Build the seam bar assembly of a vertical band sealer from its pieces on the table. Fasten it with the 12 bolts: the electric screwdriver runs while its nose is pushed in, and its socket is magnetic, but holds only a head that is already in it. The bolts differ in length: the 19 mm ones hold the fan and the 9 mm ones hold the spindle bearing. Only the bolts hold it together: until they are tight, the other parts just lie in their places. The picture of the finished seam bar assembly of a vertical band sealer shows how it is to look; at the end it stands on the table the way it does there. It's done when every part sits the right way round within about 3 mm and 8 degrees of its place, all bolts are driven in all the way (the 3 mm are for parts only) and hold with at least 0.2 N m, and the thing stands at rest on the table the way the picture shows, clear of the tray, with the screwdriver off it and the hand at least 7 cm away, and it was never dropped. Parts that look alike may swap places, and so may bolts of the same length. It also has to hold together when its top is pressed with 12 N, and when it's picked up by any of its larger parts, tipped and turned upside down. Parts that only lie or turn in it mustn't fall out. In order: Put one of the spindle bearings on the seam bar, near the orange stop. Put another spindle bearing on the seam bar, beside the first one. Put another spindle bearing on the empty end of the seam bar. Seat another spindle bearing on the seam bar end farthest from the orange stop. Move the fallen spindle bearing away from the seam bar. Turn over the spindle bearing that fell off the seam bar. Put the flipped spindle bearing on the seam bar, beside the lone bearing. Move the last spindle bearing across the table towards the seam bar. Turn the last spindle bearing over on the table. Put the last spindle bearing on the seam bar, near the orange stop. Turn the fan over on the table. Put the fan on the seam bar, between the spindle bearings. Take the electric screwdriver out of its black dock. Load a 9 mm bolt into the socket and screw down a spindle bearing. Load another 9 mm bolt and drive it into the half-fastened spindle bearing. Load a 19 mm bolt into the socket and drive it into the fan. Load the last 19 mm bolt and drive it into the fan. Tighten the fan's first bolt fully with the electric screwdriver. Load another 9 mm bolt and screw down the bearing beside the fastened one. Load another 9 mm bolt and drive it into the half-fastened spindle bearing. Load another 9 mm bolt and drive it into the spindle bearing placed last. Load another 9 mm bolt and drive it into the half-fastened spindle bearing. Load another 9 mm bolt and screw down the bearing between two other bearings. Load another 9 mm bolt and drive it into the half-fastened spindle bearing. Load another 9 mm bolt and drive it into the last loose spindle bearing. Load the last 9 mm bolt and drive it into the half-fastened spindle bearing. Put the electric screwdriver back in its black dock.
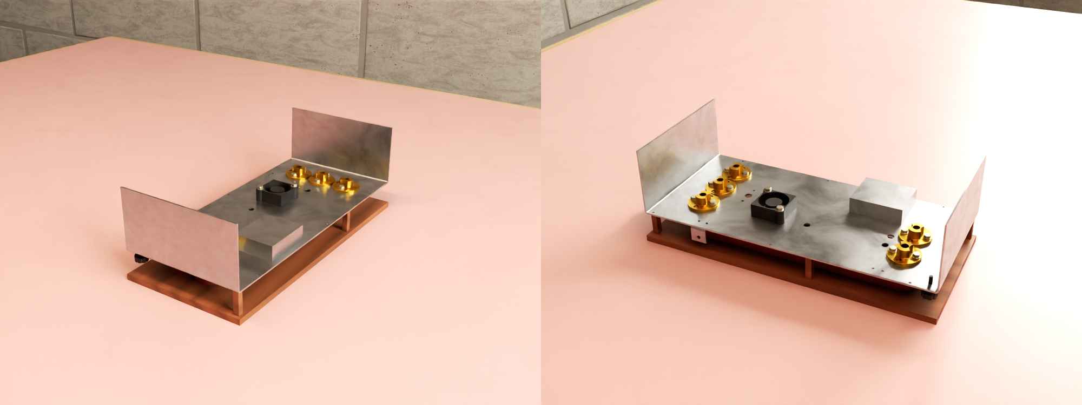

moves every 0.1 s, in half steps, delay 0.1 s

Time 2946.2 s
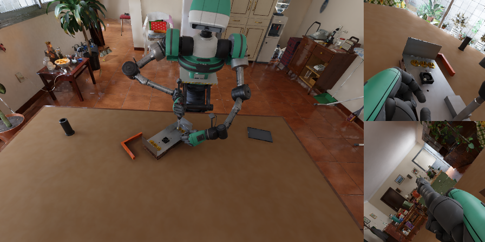C542 R525637416573492432432488428000t565595580i521534565m505531557r489529552l473535566e433626496 L519676411437549560569500572002t518465606i518441608m506457574r490459566l478461560e608640471

R500504500
hold
R500506500
R501508498
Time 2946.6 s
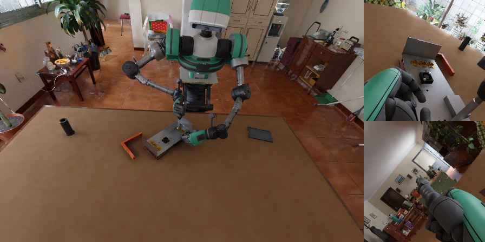C542 R525637416573492432432488428000t565595580i521534565m505531557r489529552l473535566e433626496 L520676412437549560569500572002t518465606i518441608m506457574r490459566l478461560e608640471

R501510498
R503510499
R503514499
R503514499
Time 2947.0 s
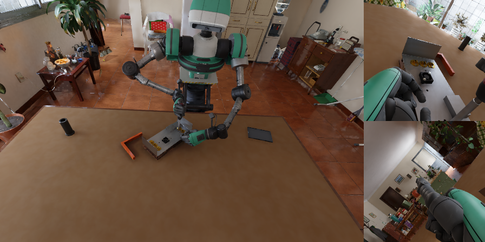C542 R525638416573493432432488428000t565595580i521534565m505531557r489529552l473535566e433626496 L520676412437549560569500572002t518465606i518441608m506457574r490459566l478461560e608640471

R501514498
hold
hold
hold
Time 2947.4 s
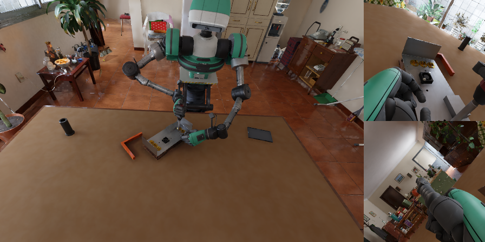C542 R526639416574494433432488427000t565595580i522534565m505531557r489529552l473534566e433627496 L519676412437549560569500572002t518465606i518441608m506457574r490459566l478461560e608640471

R500508500
hold
hold
hold
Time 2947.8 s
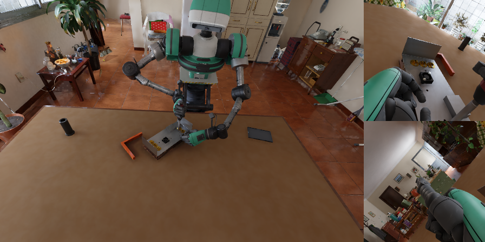C542 R526639416573494432432488428000t565595580i522534565m505531557r489529552l473534566e434627496 L520676412437549560569500572002t518465606i518441608m506457574r490459566l478461560e608640471

hold
hold
hold
hold
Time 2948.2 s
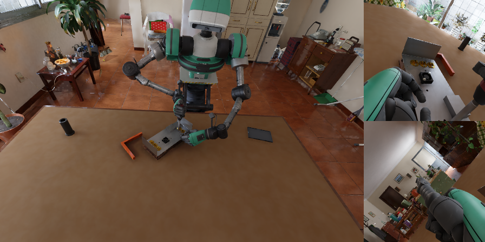C542 R526639416573494432432488428000t565595580i522534565m505531557r489529552l473534566e434627496 L520676412437549560569500572002t518465606i518441608m506457574r490459566l478461560e608640471

hold
R500500500
R497494501
R497488501
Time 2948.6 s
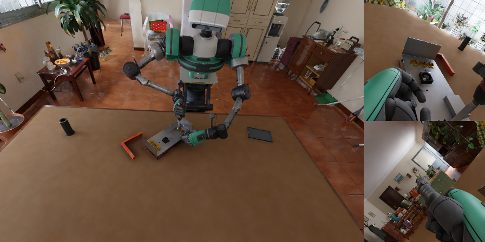C542 R526639416573494432432488428000t565595580i522534565m505531557r489529552l473535566e433627496 L520676412437549560569500572002t518465606i518441608m506457574r490459566l478461560e608640471

R496486502
R498478503
R499470504
R501480503
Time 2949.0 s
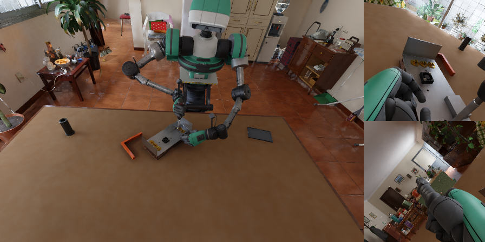C542 R525636416573492432432488428000t565595580i521534565m505531557r489529552l473535566e433626496 L519676411437549560569500572002t518465606i518441608m506457574r490459566l478461560e608640471

hold
hold
R500498500
hold
